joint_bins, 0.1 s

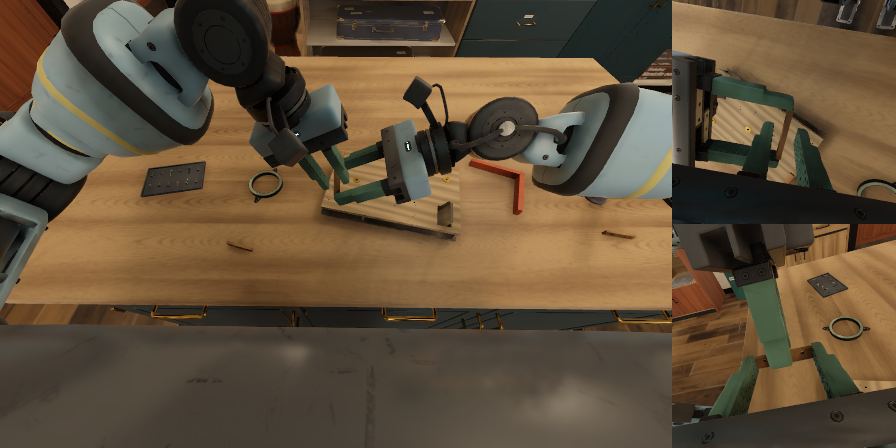R joints 118 47 -93 117 -55 29 -45, 452 -8 190, -1 90 -44, 100 1 0, 58. L joints 110 26 -65 111 91 -87 83, 450 8 199, 0 -42 -91, -1 91 -42, 24. Torso joints 351. Base. Camera 201 1 476, 51 1 -86, 1 -100 0

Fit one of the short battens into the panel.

128 128 128 128 128 128 128 112 131 130 131 128 133 125 127 55 128 128 128 128
